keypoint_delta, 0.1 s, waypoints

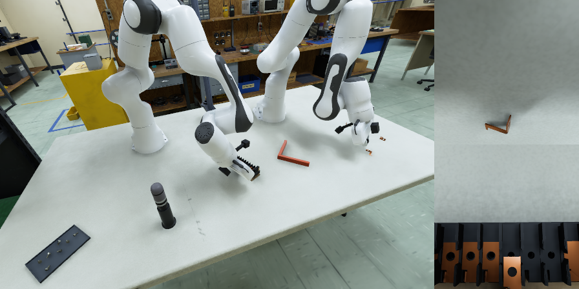R 42 573 612, 37 87 32, 65 0 -76, 0. L 615 554 723, 31 91 -28, 67 0 75, 13. Camera 1360, -4 59 81, 100 7 0

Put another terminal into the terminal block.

R494511495516486515516486515 L501499501499501499499501500
